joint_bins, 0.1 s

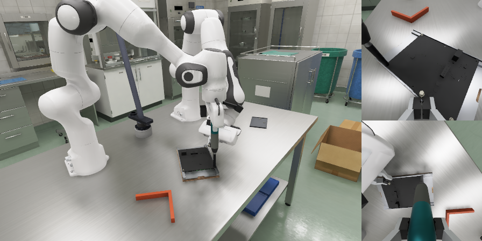R joints 19 12 17 122 -5 46 -6, 522 -27 219, 1 1 -100, 70 -71 0, 31. L joints 28 23 -1 139 103 48 19, 444 63 62, -1 -81 -59, -100 3 -4, 2. Camera 964 -656 585, -64 65 -41, 73 69 -5

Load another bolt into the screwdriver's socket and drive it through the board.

128 128 128 128 128 128 128 1 128 131 129 126 128 129 130 0
